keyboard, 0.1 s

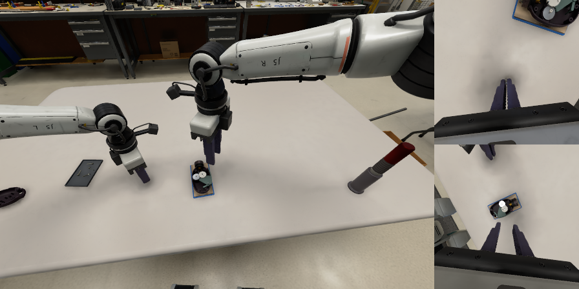R -10 378 309, 1 100 0, 37 0 93, 35. L -253 503 307, 0 100 -1, 58 -1 -81, 5. Base. Head 2 47. Camera 519, 0 73 68, 100 0 0

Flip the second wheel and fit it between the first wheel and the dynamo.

R> s1 j1 z7 L> r2 x5
